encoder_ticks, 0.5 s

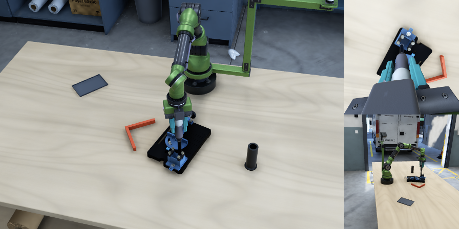R joints -4 28 -1 80 -23 83 -44, 480 34 192, 4 1 -100, 40 -92 1, 34. Camera 1487 334 1287, -68 -22 -70, -26 97 -5
2001,2364,2041,2956,1787,2997,1544,34

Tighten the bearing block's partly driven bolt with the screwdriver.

2001,2366,2041,2966,1794,2980,1550,0
